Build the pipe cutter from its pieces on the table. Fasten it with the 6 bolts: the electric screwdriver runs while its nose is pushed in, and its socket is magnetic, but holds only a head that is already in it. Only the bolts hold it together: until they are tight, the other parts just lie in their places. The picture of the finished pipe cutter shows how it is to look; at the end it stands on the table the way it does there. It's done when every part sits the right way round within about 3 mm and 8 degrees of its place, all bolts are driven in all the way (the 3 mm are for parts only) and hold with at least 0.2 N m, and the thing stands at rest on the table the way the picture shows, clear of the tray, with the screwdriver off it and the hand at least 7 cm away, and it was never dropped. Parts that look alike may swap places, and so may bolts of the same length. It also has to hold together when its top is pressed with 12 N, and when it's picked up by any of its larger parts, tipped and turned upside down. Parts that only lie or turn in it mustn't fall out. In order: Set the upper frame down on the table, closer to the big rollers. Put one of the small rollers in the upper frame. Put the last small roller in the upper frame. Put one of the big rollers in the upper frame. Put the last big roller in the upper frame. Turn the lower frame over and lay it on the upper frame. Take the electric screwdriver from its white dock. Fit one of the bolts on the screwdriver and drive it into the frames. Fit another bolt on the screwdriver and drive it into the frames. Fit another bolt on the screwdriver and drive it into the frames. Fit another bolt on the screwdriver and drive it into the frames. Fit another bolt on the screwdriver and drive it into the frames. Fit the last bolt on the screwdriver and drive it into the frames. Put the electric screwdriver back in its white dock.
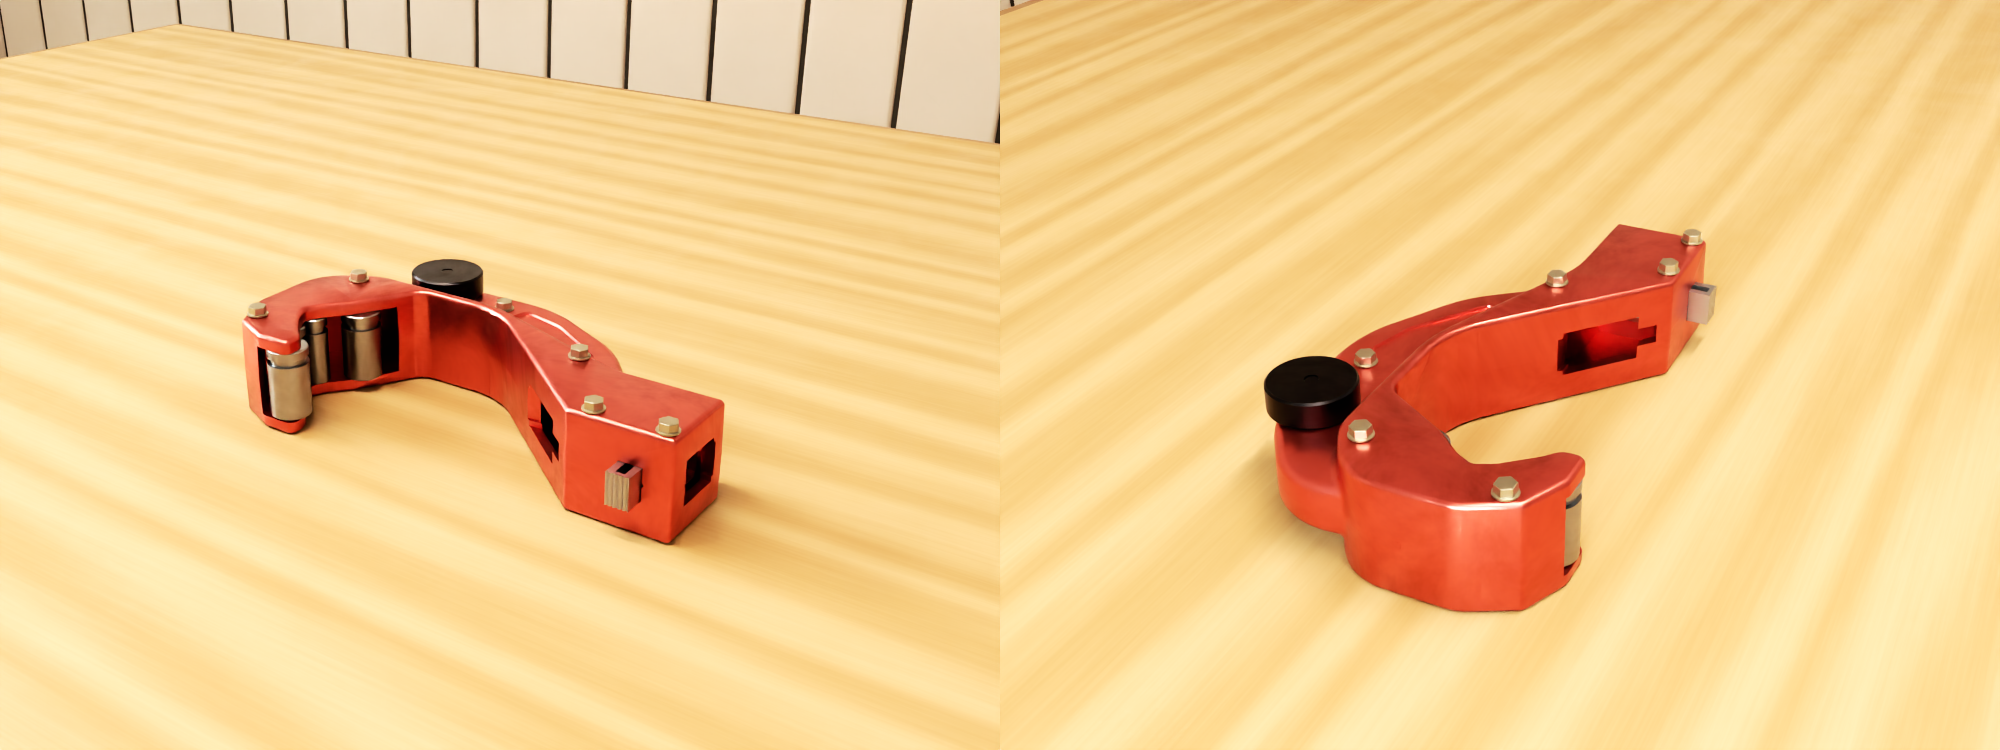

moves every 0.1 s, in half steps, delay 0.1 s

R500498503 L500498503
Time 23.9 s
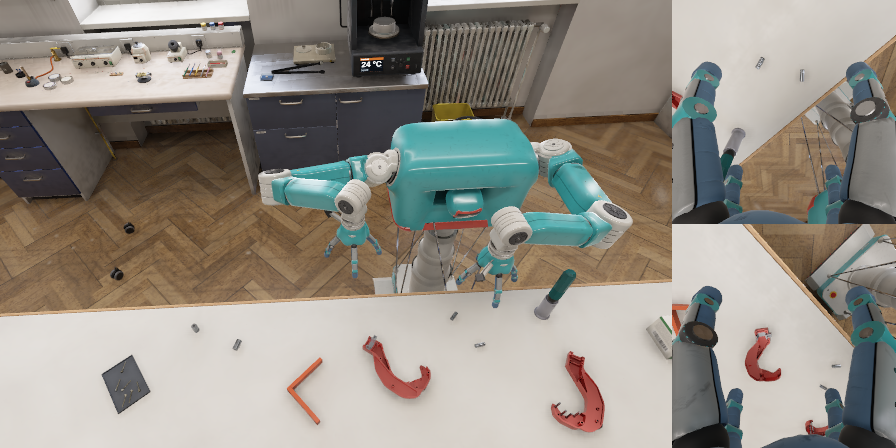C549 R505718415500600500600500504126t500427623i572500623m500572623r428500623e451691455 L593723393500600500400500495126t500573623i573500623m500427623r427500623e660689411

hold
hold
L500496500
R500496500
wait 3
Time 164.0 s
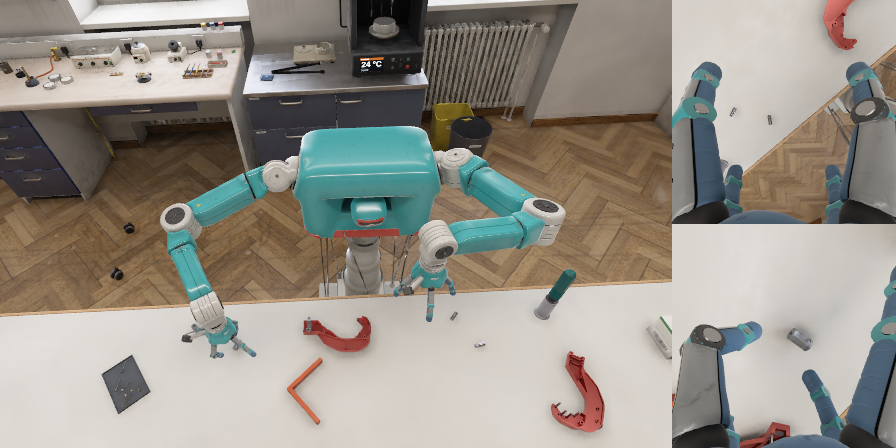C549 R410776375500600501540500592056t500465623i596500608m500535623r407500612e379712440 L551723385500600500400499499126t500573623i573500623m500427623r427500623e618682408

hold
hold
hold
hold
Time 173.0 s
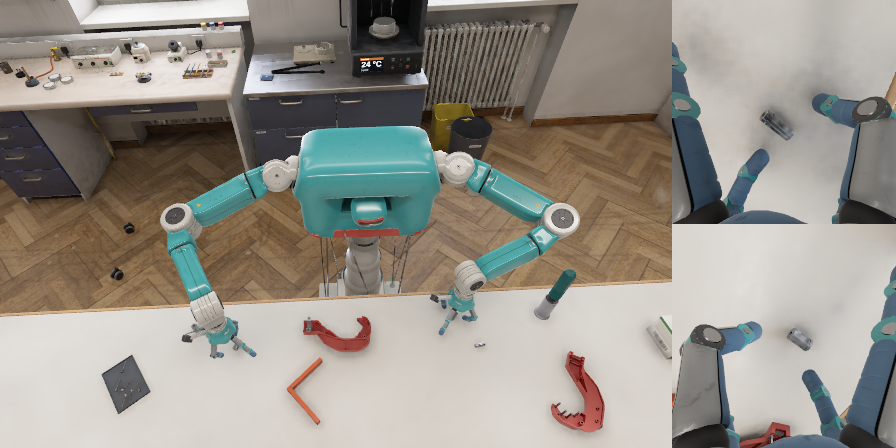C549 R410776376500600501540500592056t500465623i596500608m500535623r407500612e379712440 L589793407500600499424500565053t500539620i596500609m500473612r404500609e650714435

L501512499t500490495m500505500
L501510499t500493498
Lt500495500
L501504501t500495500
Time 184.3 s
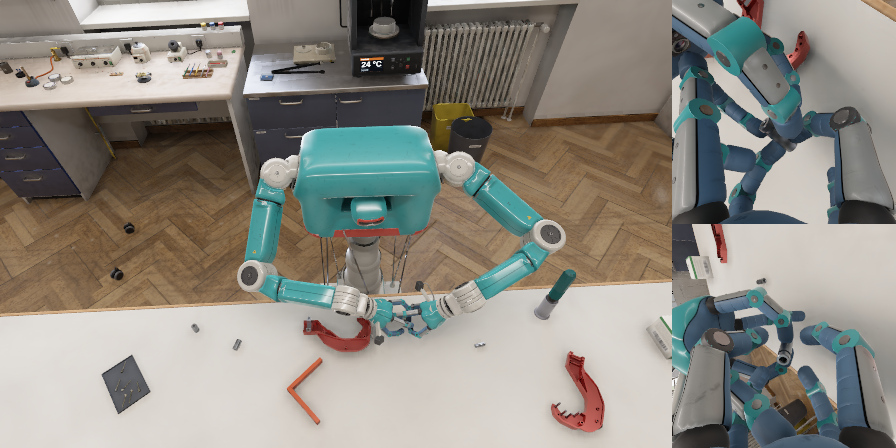C549 R542765386580560501456557570041t500473623i527500623m500527623r472500623e433744414 L544771386429570498498500600006t500512609i583500619m500493608r425500622e641723428

Rt500505500i495500500m500495500r505500500
Rt500505500i495500500m500495500r505500500
Rt500505500i495500500m500495500r505500500
Rt500505500i495500500m500495500r505500500
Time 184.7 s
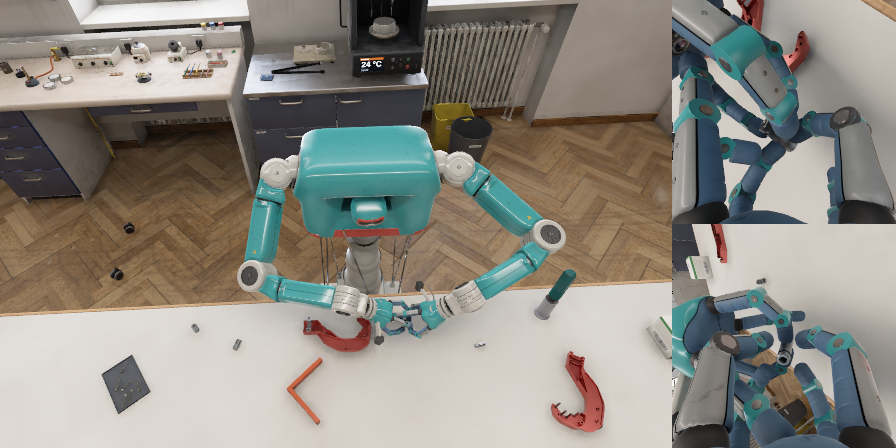C549 R542765386580560501456557570030t500479623i522500623m500522623r477500623e433744414 L544771386429570498498500600006t500512609i583500619m500493608r425500622e641723428

Rt500505500i494500500m500495500r505500500
Rt500505500i494500500m500495500r505500500
Rt500505500i494500500m500495500r505500500 Lm500517485
Rt500505500i494500500m500495500r505500500
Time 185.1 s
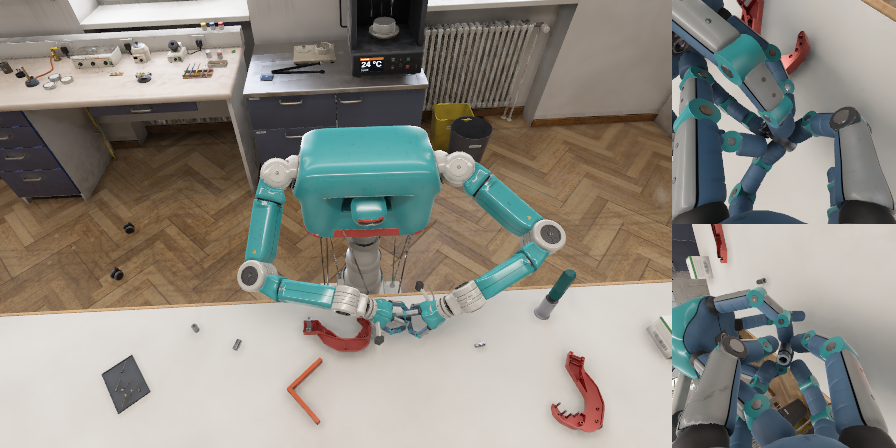C549 R542765387580560501456557570019t500485623i516500624m500517623r482500623e433744414 L544771386429570498498500600006t500512609i583500619m500493608r425500622e641723428

Rt500505500i494500500m500495500r505500500 Lt500488491
Ri494500500m500494500r505500500
Rt500500499i499500499m500494500r505500500
Rm500499499r505500500
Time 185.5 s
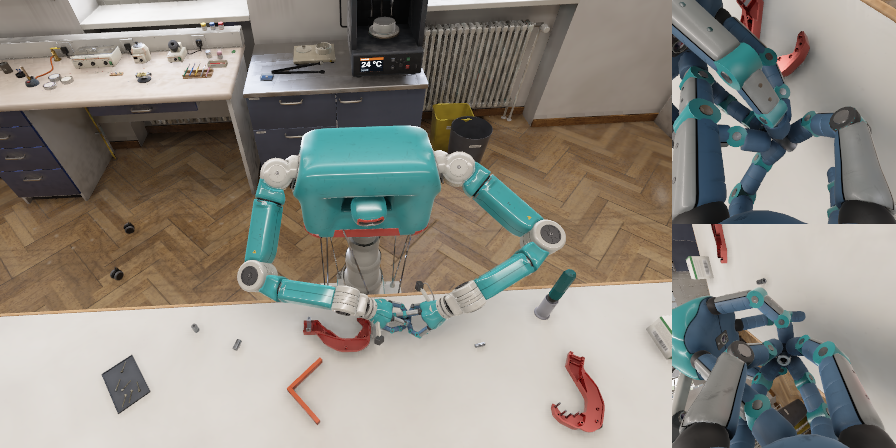C549 R542765386580560501456557570010t500489624i512500625m500512624r487500623e433744414 L544771386429570498498500600005t500512609i583500619m500493608r425500622e641723428

R500498503t500504499i495500498m500496498r502500499
Rt500508497i489500495m500492495r506500496 L499496501
Rt500511495i484500492m500487493r510500493
Rt500512494i482500491m500485492r513500492
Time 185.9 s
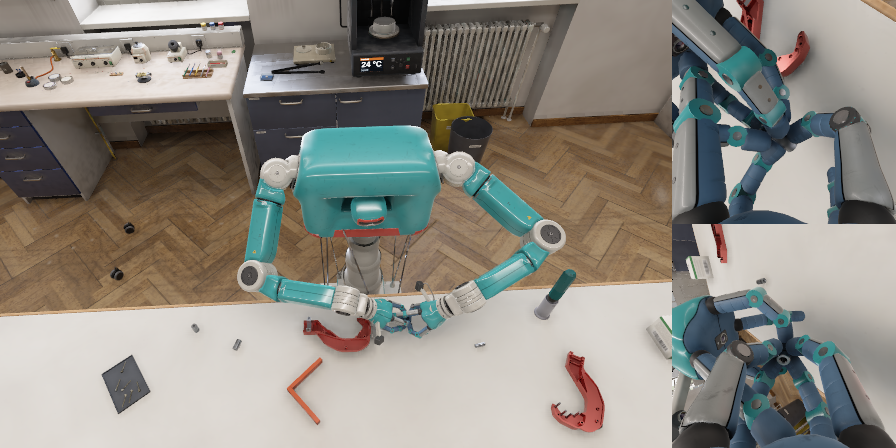C549 R542765386580560501456557570008t500489624i511500624m500511624r489500623e433744414 L544771386429570498498500600005t500512609i583500619m500493608r425500622e641723428

Rt500511494i483500491
hold
hold
hold
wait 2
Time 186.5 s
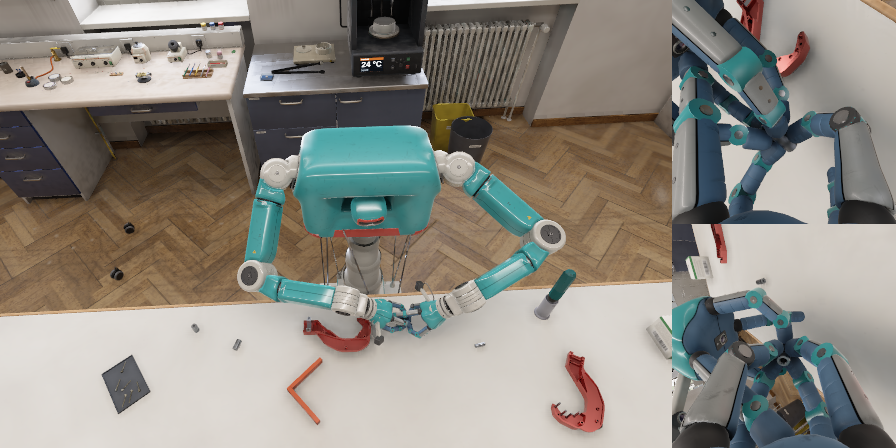C549 R542765386580560501456557570007t500490624i510500624m500510623r490500623e433744414 L544771386429570498498500600005t500512609i583500619m500493608r425500622e641723428

Lt500493495i501500499m500511492
Lt500499499i501500500m500502499
Rm501486492 Lt500501500m500499500
Rm501486492 Lt500502500i501500499m500497500
Rm501486492 Lt500503500m500497500
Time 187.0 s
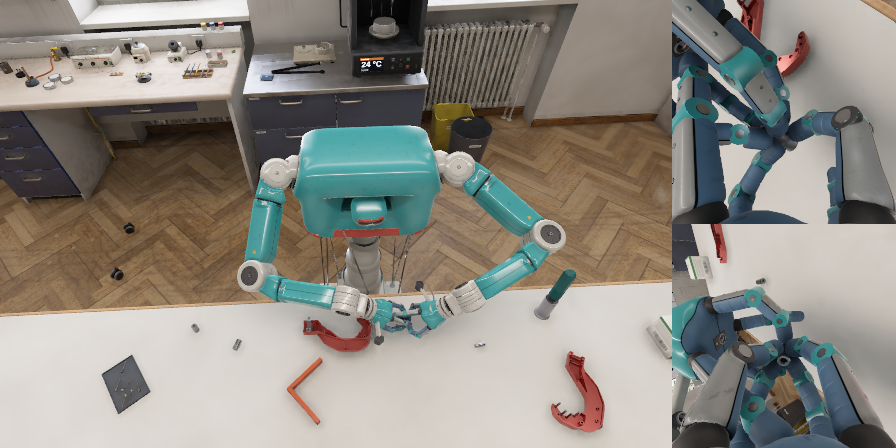C549 R542765386580560501456557570007t500490624i510500624m500510623r490500623e433744414 L544771386429570498498500600009t500514610i582500619m500492609r425500622e641723428

Rm501486492 Lt500506500i503500499m500492501r496500498
Ri484499491m501486492 Lt500507501i508500495m500491502r490500495
Ri484499491m501486492 Lt500505501i509500493r488500494
Ri484499491m501486492 Lt500500501i508500494r486500491
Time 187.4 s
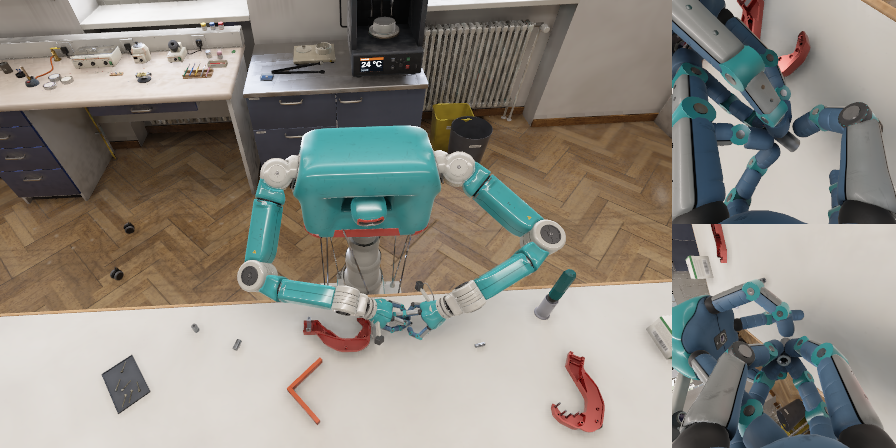C549 R542765387580560501456557570007t500490624i510500624m500510623r490500622e433744414 L544771386429570498498500600022t500520610i587500616m500484610r419500619e641723427

Ri484499491m501486492r512499494 Lm500498501r488500492
Ri484499491m501486492r512499494 L503498503i507500494r491500493
Ri484499491m501486492r512499494 L509500502
Ri484499491m501486492r512499493 L514502502i506500495m500499500
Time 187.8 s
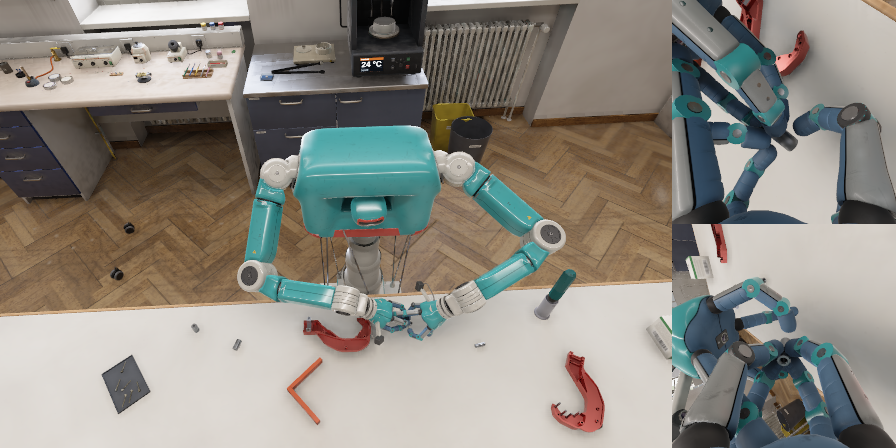C549 R542765387580560501456557570007t500490624i510500624m500510623r490500623e433744414 L545771386429570498498500600024t500519611i591500613m500482611r406500610e641723428

Ri484499491m501486492r512499493 L517504502
Ri484499491m501486492r512499493 L520496502r499500499
Ri484499491m501486492r512499493 L528482501
Ri484499491m501486492 L538470502
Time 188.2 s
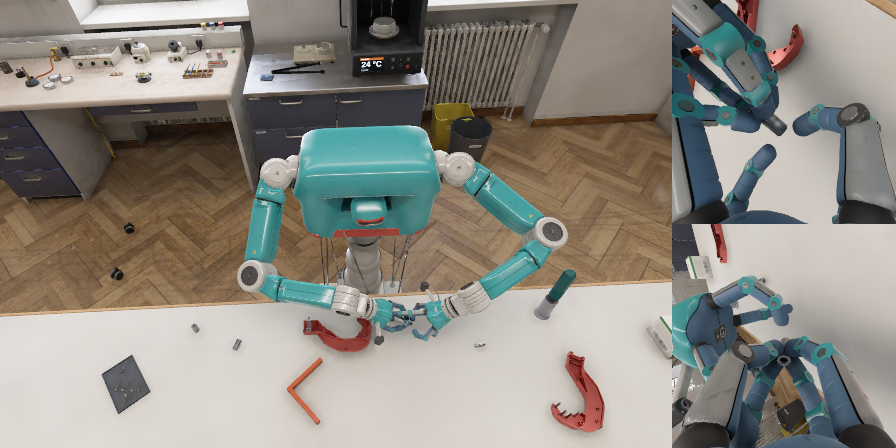C549 R542765387580560501456557570007t500490624i510500624m500510623r490500623e433744414 L549771386429570498498500600025t500519611i596500609m500481611r404500609e643723430

Ri484499491m501486492r512499494 L543464504
Ri484499491m501486492r511499494 L540466504
Ri484499491m501486492r511499494 L531472504
Ri484499491m501486492r512499493 L521480503
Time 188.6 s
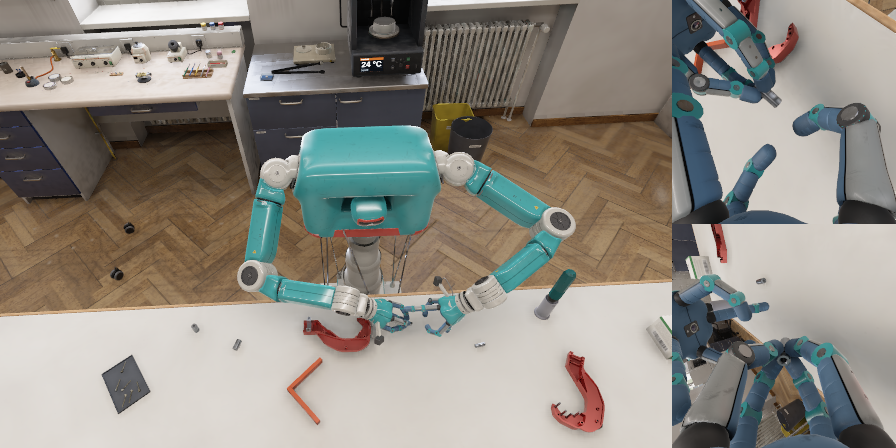C549 R542765387580560501456557570007t500490624i510500624m500510623r490500623e433744414 L558765386429570498497500600025t500519611i596500609m500481611r404500608e649718434

Ri484499491m501486492r512499493
Ri484499491m502486492r512499493
Ri484499491m502486493r512499494
Ri484499491m502486493r511499494
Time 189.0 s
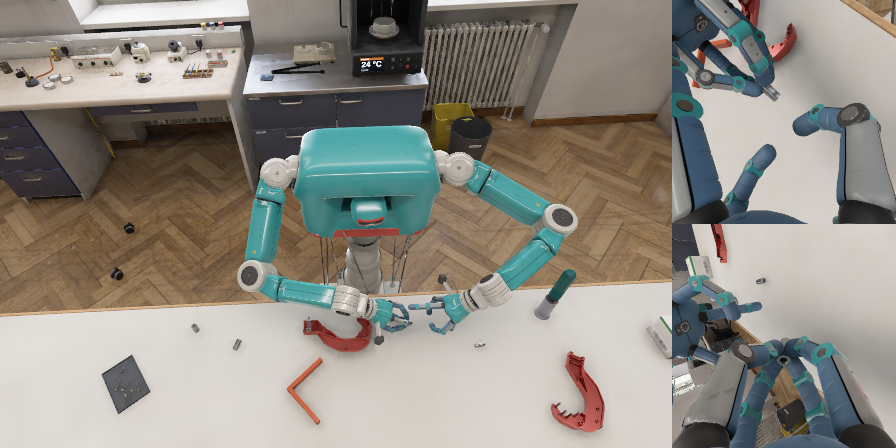C549 R542765387580560501456557570007t500490624i510500624m500510623r490500623e433744414 L559764386429570498498500600025t500519611i596500609m500481611r404500608e650717436

Ri484499491m502486493r511499494
Ri484499491m502486492r512499493
Ri484499491m502486492r512499493
Ri484499491m502486492r512499493
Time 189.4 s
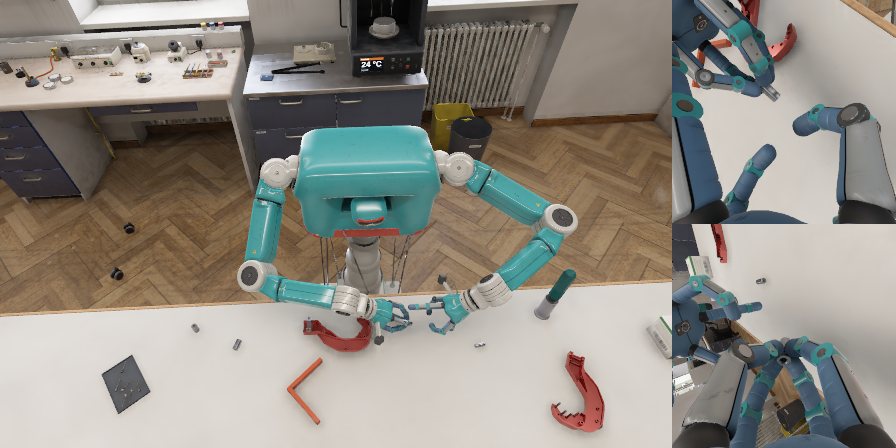C549 R542765387580560501456557570007t500490624i510500624m500510624r490500623e433744414 L559764386429570498498500600025t500519611i596500609m500481611r404500608e650717436

Ri484499491m502486492r511499494
Ri484499491m502486492r511499494
Ri484499491m502486492r511499494
R499494501i484499491m502486492r511499494 L501494501
R490490502i484499491m502486492r511499494 L510490501
R479484502500500503500i484499491m502486492r511499494 L520484502500500497500
R464488507499500518500i484499491m502486492r511499494 L534482504501500487500
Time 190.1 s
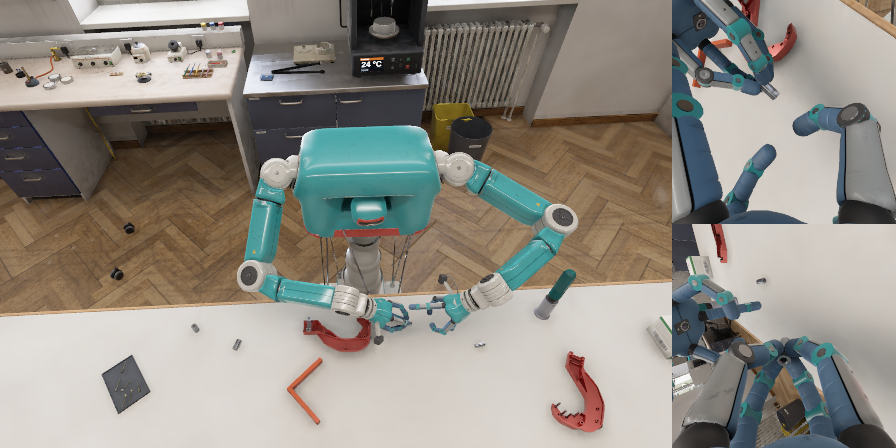C549 R541765386580560501456557570007t500490624i510500624m500510624r490500623e432744414 L560763386429570498498500600025t500519611i596500609m500481611r404500608e650716436

R454492512499502537500i484499491m502486492r511499494 L544480505500500473500
R451500518501502550500t501511494i484499491m502486492r511499494 L556482507501500457500
R450508519501502555500i484499491m502486492r511499494 L564484507502500448500
R451512521500502559500i484499491m502486492r511499494 L570484507502500445500
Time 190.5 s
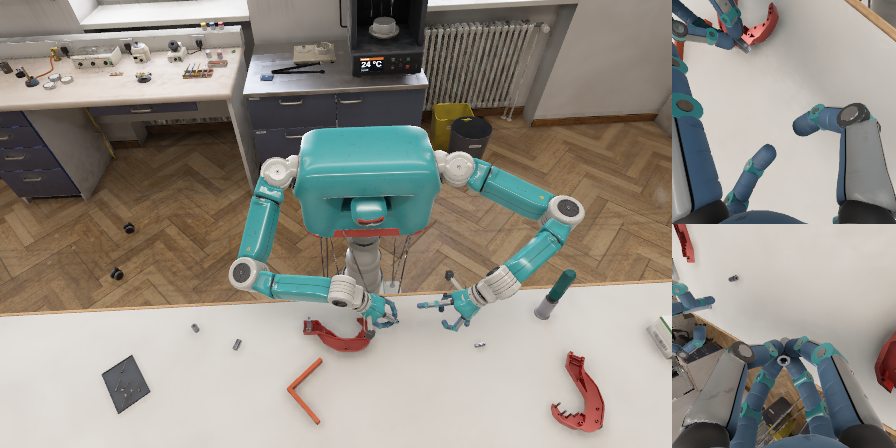C549 R531764389564577501445545571007t500490624i510500624m500510624r490500623e429735410 L570760387444583499498500600025t500519611i596500609m500481611r404500608e652708437

R453512519499502561500i484499491m502486492r511499494 L570486509502500445500e495452487
R456512519499500558500i484499491m502486492r511499494 L566488511502500448500
R460516517500500557500i484499491m502486492r511499494 L556490510501500455500
R467520513499502545500i484499491m502486492r511499494 L541492508501500466500
